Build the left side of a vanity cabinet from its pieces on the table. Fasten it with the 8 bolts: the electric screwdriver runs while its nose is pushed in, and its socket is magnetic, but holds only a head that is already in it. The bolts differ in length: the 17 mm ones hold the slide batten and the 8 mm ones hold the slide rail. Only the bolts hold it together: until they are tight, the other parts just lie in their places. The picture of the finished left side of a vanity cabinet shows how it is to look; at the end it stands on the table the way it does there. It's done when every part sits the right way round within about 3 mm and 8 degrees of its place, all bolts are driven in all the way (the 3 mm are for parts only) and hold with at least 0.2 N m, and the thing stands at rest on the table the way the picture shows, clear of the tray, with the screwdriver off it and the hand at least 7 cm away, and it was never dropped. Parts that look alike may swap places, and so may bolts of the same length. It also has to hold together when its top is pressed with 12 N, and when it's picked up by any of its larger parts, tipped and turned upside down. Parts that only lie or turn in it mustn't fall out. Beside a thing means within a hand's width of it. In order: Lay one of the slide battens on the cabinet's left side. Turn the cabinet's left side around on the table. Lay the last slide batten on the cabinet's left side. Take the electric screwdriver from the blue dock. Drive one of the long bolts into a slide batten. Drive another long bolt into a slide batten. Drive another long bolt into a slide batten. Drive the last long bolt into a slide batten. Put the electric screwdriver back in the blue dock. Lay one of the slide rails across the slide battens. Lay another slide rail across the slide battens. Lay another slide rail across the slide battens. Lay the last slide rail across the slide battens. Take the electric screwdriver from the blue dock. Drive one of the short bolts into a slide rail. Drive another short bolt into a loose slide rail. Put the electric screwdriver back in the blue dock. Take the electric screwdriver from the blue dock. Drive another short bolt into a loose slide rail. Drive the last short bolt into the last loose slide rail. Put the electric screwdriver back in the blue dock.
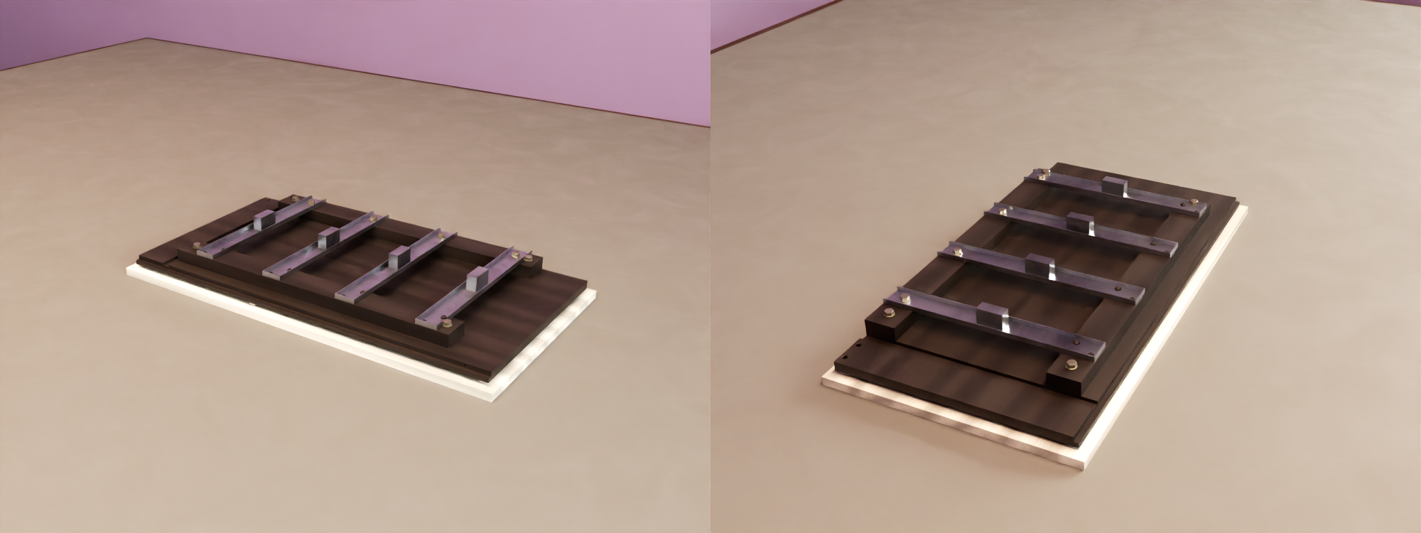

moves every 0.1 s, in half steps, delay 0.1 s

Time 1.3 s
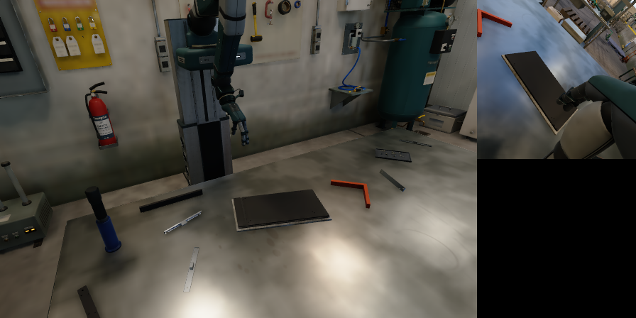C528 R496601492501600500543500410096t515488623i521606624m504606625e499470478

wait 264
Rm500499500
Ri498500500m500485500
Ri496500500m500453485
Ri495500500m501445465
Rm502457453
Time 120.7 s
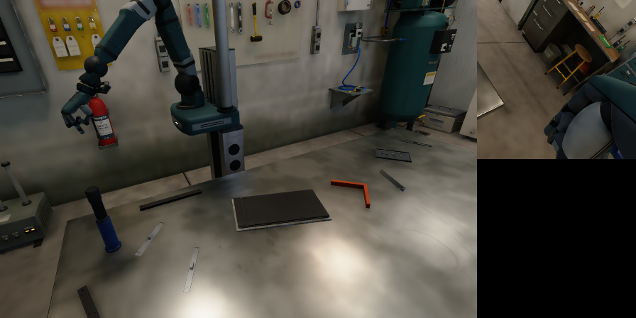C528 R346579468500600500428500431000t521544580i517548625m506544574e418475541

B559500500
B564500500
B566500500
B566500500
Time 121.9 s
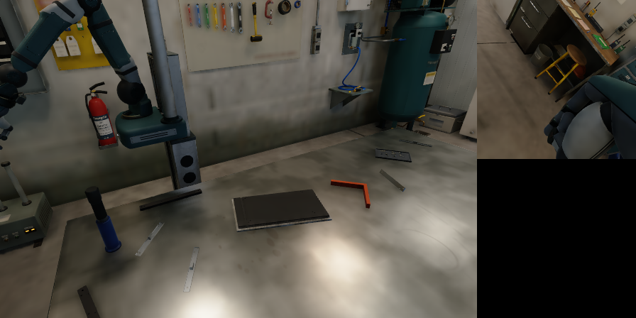C528 R298579444500600500428500431000t521544580i517548625m506544574e368475516

R512500489500496500500 B499500516
R516500482500494500500 B500500524
R520500481500494500500 B500500531
R523500481500494500500 B500500537
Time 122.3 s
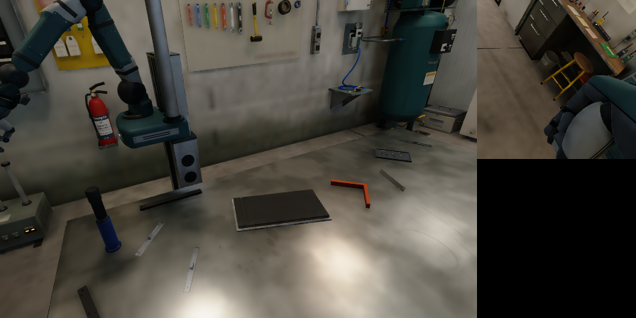C528 R307579435500600500435500424000t521544580i517548625m506544574e369475514

R525500480500494500500 B500500543
R523498481500494500500 B500500549
R525500482500494500500 B500500556
R525500485500494500500 B500500561
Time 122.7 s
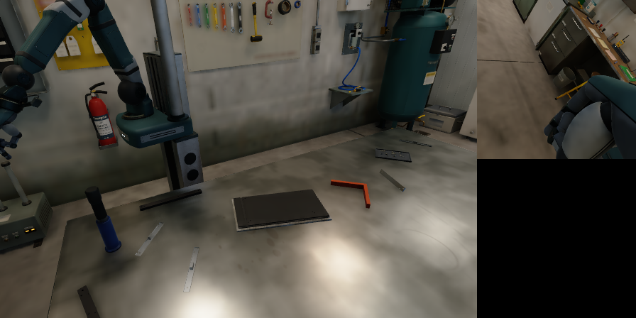C528 R327579421500600500450500413000t521544580i517548625m506544574e374475510

R526500487500494500500 B500500566
R523500489500496500500 B500500570
R522500491500496500500 B500500575
R520500492500496500500 B500500579
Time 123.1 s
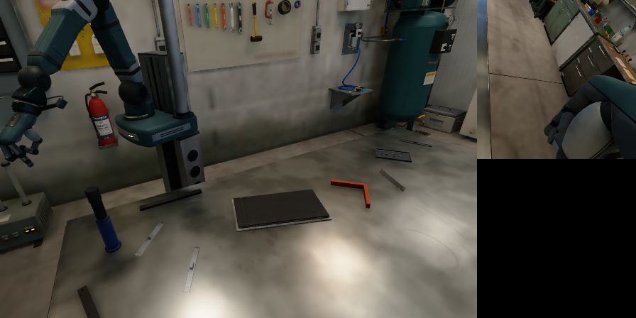C528 R361579406500600500476500403000t521544580i517548625m506544574e380475505

R520500495500496500500 B500500581
R517500498 B500500583
R513500499500498500500 B500500586
R511500500500498500500 B500500587
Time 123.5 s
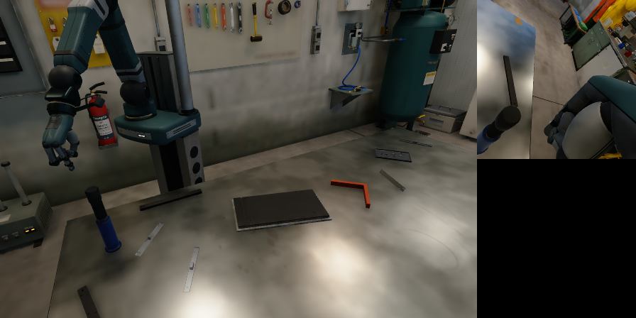C528 R396579402501600500502500400000t521544580i517548625m506544574e389475502

R511500500500498500500 B500500588
B500500588
R503498500 B500500588
B500500588
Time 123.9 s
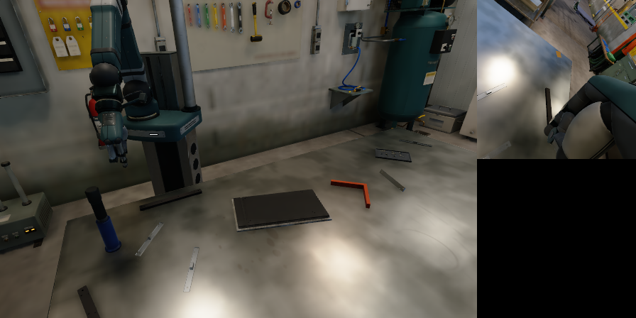C528 R432579407501600501528500404000t521544580i517548625m506544574e398475502

R500500500 B500500586
R496500498 B500500583
R493500498 B500500580
R490500495500502500500 B500500577
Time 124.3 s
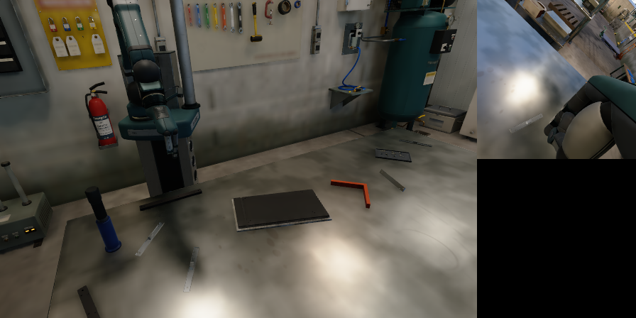C528 R461579419500600501550500413000t521544580i517548625m506544574e406475503

R489500494500504500500 B500500573
R488500492 B500500569
R486500491500504500500 B500500565
R483500488500504500500 B500500559
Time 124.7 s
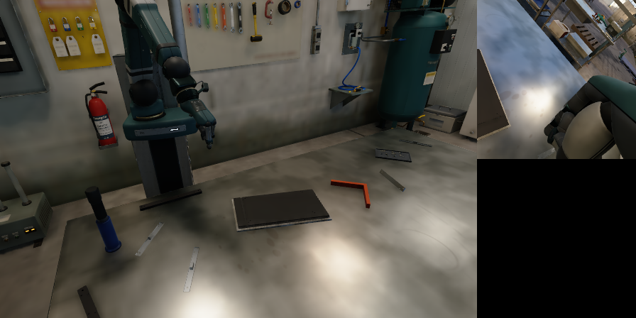C528 R478579430500600501562500422000t521544580i517548625m506544574e412475506

R482500487500504500500 B500500554
R481500485500506500500 B500500548
R479500484499506499500 B500500542
R479500481499506499500 B500500534
